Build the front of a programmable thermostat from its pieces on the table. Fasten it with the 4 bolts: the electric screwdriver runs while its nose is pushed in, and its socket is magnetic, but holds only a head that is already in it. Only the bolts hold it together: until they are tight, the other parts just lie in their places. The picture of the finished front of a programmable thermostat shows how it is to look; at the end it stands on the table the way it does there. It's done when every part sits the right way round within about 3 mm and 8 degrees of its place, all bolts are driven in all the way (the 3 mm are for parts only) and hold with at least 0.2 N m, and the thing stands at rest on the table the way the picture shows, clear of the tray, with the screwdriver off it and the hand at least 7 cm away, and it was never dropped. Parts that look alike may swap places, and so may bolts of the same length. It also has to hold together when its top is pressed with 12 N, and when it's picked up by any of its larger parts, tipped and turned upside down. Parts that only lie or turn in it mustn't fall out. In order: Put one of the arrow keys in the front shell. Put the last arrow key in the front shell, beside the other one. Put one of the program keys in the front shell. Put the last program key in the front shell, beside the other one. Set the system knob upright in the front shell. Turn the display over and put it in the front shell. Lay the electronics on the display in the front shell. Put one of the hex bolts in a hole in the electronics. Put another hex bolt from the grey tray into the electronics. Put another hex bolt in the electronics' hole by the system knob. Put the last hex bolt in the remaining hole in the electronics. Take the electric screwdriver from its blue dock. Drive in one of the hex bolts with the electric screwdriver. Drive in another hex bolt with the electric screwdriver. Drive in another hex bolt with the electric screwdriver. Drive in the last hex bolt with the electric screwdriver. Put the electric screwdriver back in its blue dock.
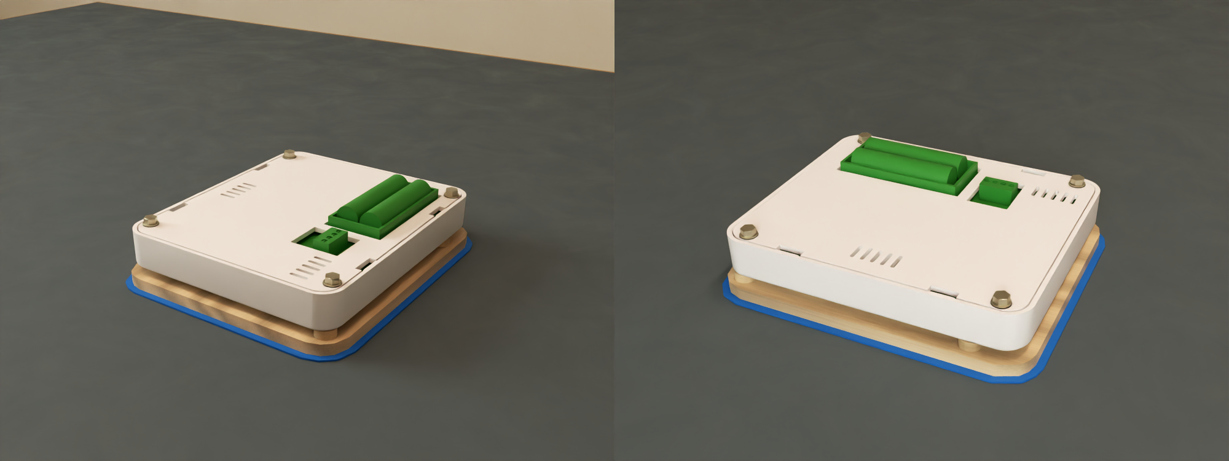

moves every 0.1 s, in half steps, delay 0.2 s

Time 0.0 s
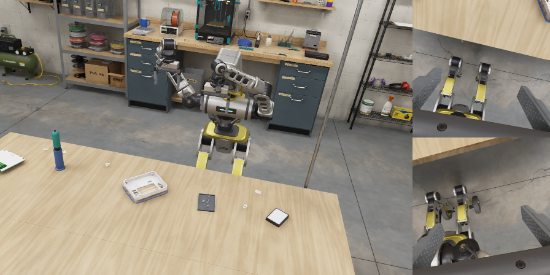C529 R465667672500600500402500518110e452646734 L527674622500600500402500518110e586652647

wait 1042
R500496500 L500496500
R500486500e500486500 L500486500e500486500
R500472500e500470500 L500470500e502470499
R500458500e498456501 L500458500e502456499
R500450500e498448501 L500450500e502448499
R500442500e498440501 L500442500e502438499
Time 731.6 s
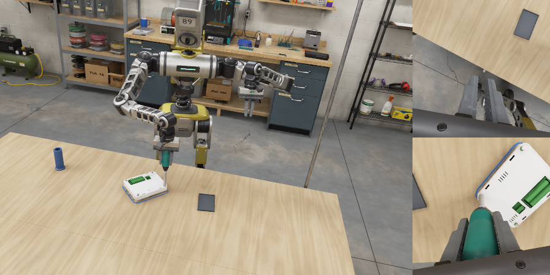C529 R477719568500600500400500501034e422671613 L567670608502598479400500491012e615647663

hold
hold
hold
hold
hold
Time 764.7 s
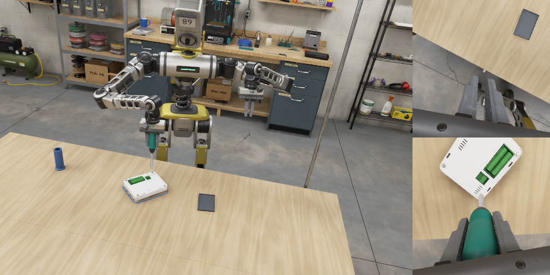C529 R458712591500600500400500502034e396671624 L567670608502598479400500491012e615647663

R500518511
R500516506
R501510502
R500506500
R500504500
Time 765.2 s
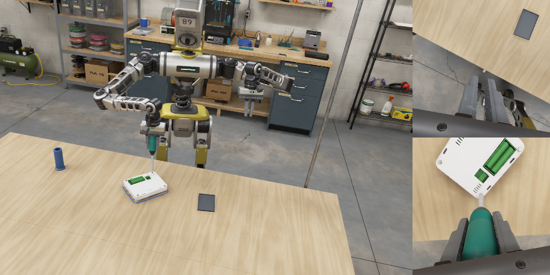C529 R458716593500600500400500502034e395673625 L567670608502598479400500491012e615647663

R500504500
R502506499
R503506501
R503504503
R503504503
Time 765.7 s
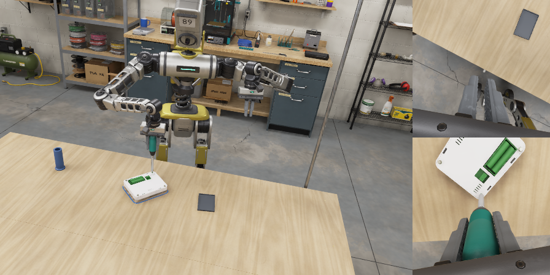C529 R459717593499600500400499502034e395673625 L567670608502598479400500491012e615647663

R503502503
R503504503
R503506503
R503508503
R503508503
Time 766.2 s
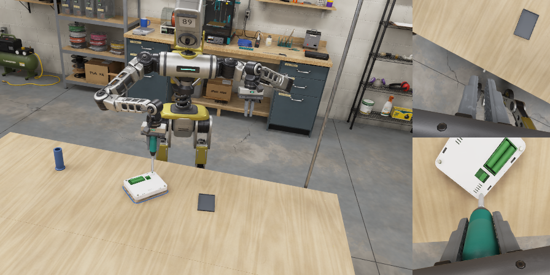C529 R459718593498600499400498502034e396673625 L567670608502598479400500491012e615647663

R503508501
R503508501
R503508501
hold
hold
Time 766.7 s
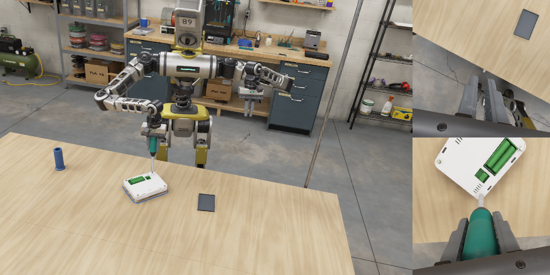C529 R459718593498600499400498502034e396673625 L567670608502598479400500491012e615647663

R503508503
hold
R501508502
hold
hold
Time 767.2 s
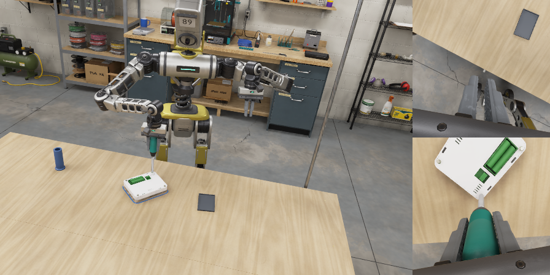C529 R459718593498600499400498502034e396674625 L567670608502598479400500491012e615647663

R503508501
R503508501
hold
hold
R503508503
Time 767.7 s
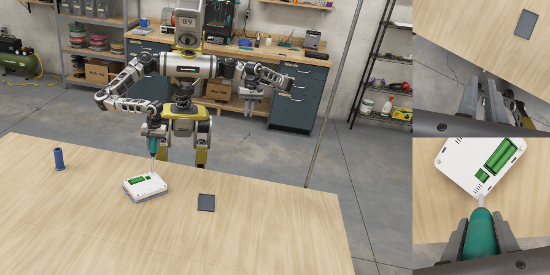C529 R459719593498600499400498502034e396674625 L567670608502598479400500491012e615647663

hold
R503508501
hold
R503508501
hold
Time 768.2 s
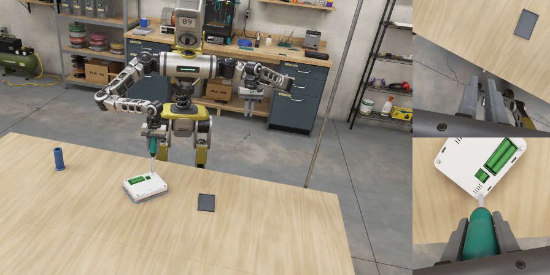C529 R459719593498600499400498502034e396674625 L567670608502598479400500491012e615647663

R503508501
R503508501
hold
hold
R503508501
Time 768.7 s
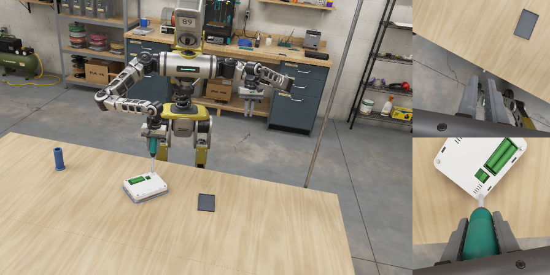C529 R459719593498600499400498502034e396674625 L567670608502598479400500491012e615647663

R503508501
R501508502
R501508502
hold
R503510501
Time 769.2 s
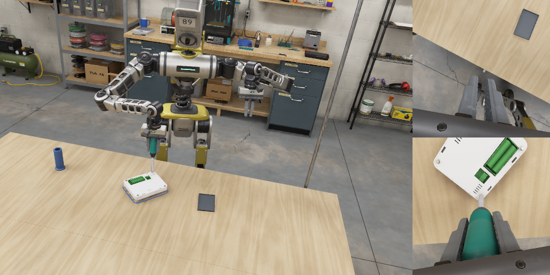C529 R459720593498600499400498502034e396674625 L567670608502598479400500491012e615647663

hold
hold
hold
hold
hold
